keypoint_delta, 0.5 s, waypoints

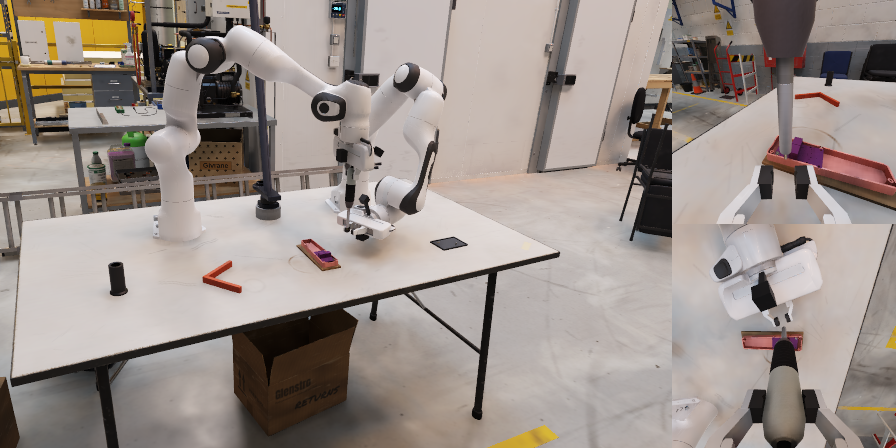R 73 453 1577, -1 100 0, 47 0 -88, 30. L 83 652 1589, -67 6 -74, -75 0 67, 18. Camera 746, 2 37 93, 100 -5 0

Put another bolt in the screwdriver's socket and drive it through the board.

R413502483504500490495500508 L584474531500562522478541526
